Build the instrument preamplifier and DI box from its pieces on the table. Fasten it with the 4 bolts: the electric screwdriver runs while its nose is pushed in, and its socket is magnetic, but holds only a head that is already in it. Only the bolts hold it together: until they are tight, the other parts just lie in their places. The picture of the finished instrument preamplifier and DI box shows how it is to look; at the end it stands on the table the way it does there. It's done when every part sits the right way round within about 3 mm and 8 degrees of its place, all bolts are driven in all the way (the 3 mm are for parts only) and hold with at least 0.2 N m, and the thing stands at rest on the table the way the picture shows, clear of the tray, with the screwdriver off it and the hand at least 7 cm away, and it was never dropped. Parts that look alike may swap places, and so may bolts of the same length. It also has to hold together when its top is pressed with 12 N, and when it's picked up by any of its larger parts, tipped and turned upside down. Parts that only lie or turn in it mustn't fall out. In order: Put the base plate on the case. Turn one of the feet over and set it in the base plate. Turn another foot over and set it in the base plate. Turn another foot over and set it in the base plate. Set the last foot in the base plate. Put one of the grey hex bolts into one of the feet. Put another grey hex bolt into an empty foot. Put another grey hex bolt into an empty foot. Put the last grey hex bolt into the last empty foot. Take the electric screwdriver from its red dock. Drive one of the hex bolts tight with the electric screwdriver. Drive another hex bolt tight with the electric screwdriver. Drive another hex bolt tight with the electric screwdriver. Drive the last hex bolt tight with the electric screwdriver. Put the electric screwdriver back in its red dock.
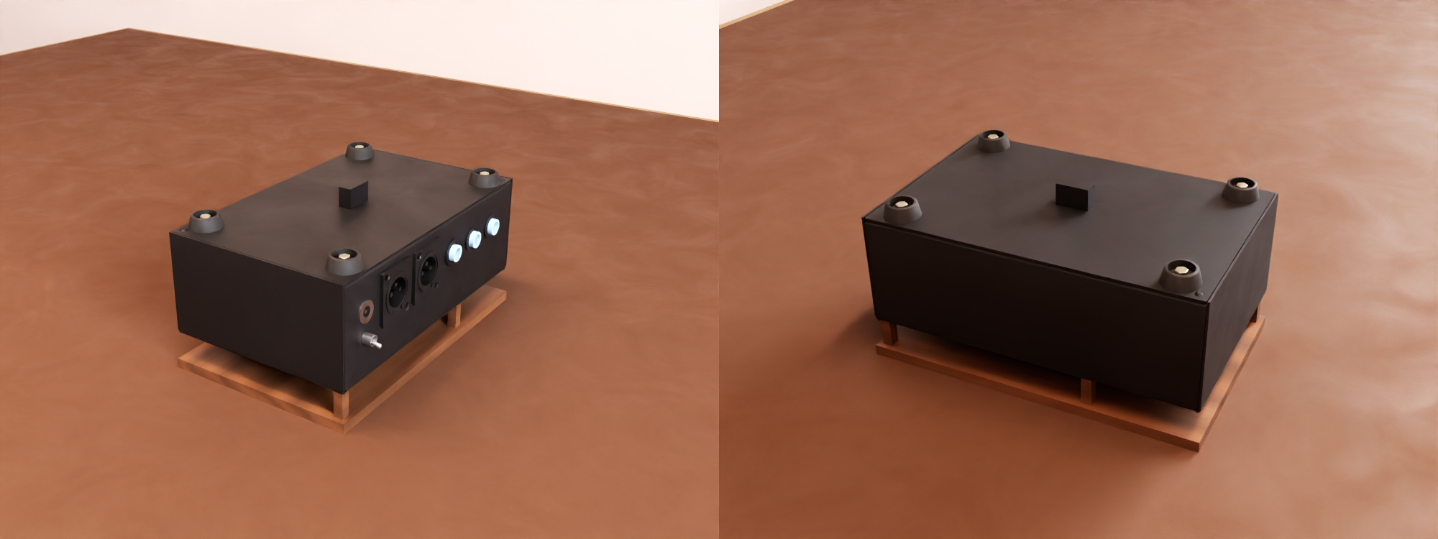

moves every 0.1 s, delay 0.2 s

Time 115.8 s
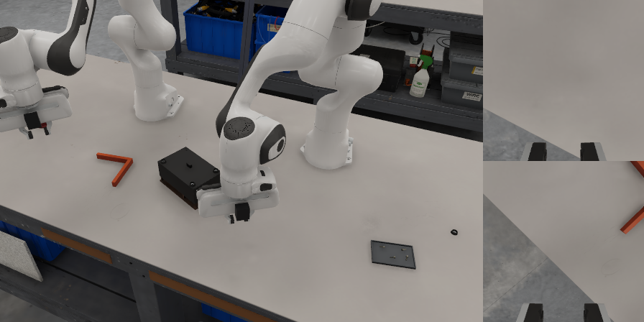C538 R358670490501600502590499544032e399573592 L500702437499600501597501523027e556577511

L550501479500496500500
L551503482500495499500
L552503485500495499500
L553503488500496500500
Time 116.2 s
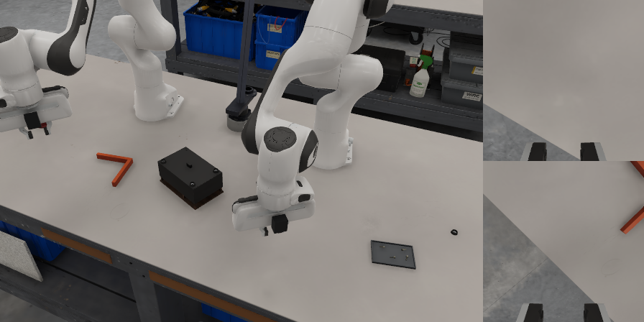C538 R358670490501600502590499544032e399572592 L522702427499600500596501529027e562577510

L554503490500496500500
L554504492500496500500
L554505495500496500500
L554505497500496499500
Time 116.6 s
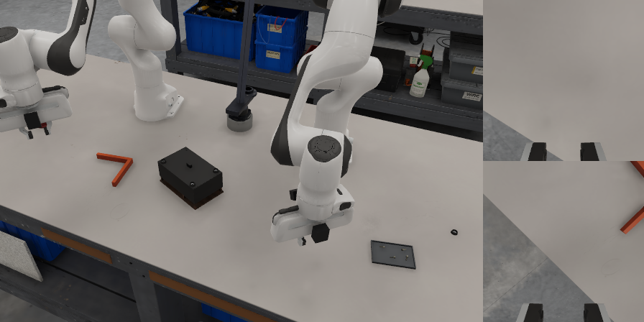C538 R358670490501600502590499544032e399572592 L545703422499600500594501535027e568576509

L553505499500496499500
L553505502500496500500
L553506505500496500500
L552507507500496499500
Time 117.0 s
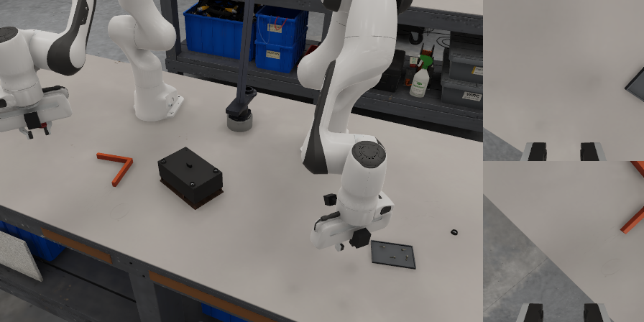C538 R358670490501600502590499544032e399572592 L567705420499600500592501540027e573577509

L552507508500495499500
L553507511500495500500
L552508513500496500500
L550509516500496500500
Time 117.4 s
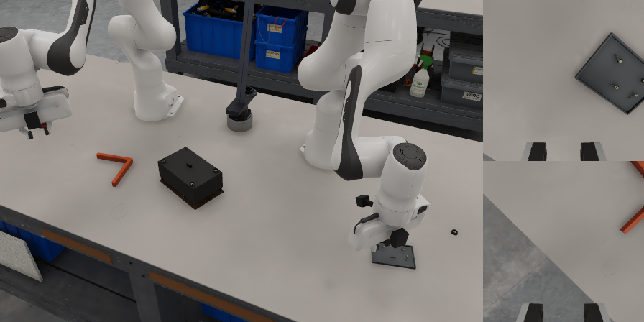C538 R358670490501600502590499544032e399572592 L590708423499600500589501545027e579577508

L549509518500496499500
L549508520500496499500
L549509522500496500500
L548510525500496500500
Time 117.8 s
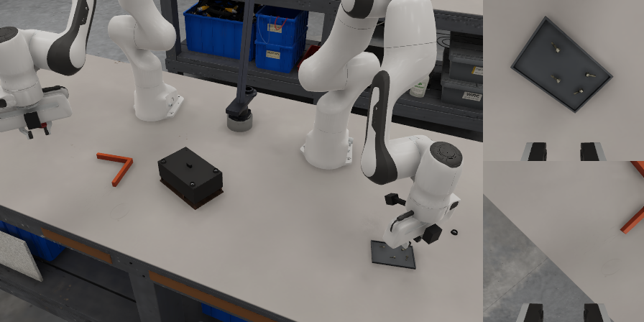C538 R358670490501600502590499544032e399572592 L612711430499600500586501550027e585578508

L547511527500496499500
L544511529500496499500
L542512531500495500500
L540512530500496500500e521505503
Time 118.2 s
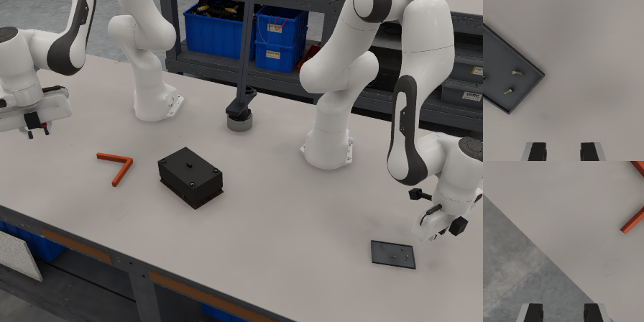C538 R358670490501600502590499544032e399572592 L632716440499600500584501555027e592579508

L537511527500496500500
L529511522
L520511516500498499500
L510510508
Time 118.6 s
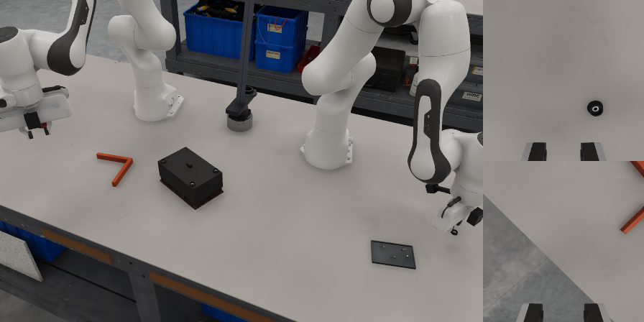C538 R358670490501600502590499544032e399573592 L649721453499600500580501560027e600581509

L504509503
L501506500
L500505500
hold
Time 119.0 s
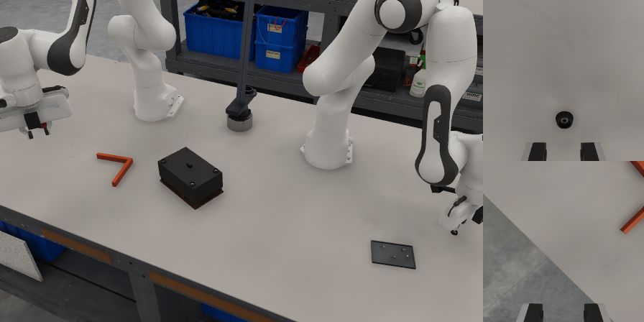C538 R358670490501600502590499544032e399573592 L655725457499600500579500561027e604584508

hold
hold
hold
hold
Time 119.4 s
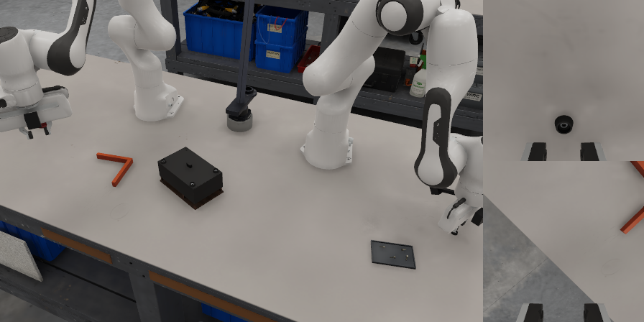C538 R358670490501600502590499544032e399573592 L655726457500600500579500561027e605585507

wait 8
L500502500
L501507500
L501512500
L500513500
L499512500
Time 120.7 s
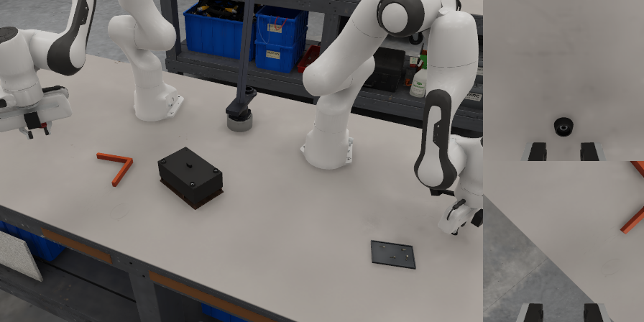C538 R358670490501600502590499544032e399573592 L655728457500600500579500561027e605585506

L500509500
L500506501
L500502500
hold
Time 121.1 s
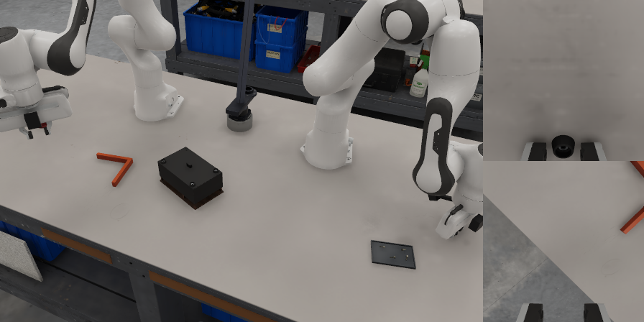C538 R358670490501600502590499544032e399573592 L655732457500600500579500561027e608588503

L500500500500500500473
L500500500
hold
hold
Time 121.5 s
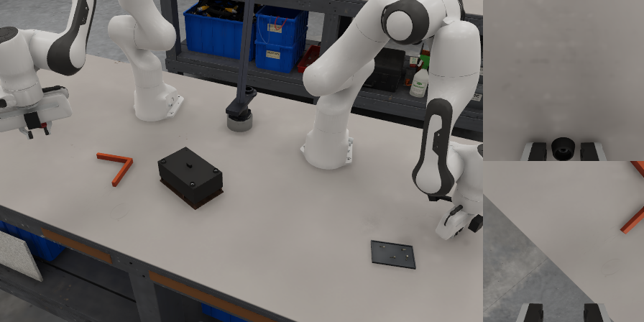C538 R358670490501600502590499544032e399573592 L655733457500600500579500561023e608589503

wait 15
L499494500
L498486499
L489480493500501500500
L476480485500502501500
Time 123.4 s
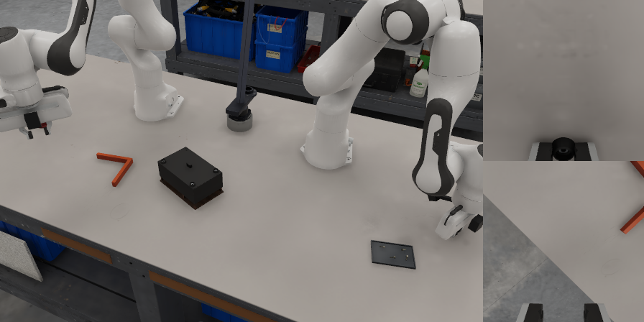C538 R358670490501600502590499544032e399573592 L655732457500600500579500561017e608588503

L465482477500503500500
L459485474501504500500
L455487473501505500500
L454487473500505500500
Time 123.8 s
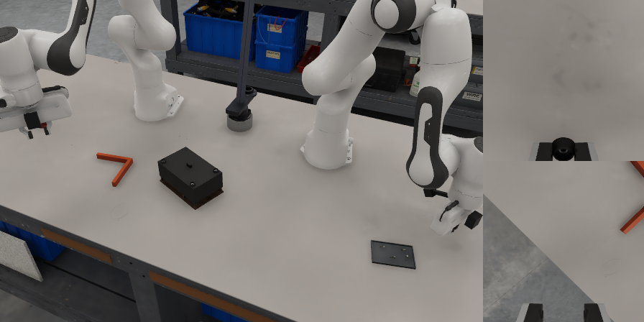C538 R358670490501600502590499544032e399573592 L646724451500600499581501559017e600583506

L453487474500505500500
L451488476500504501500
L450488479500504501500
L449488481500505501500
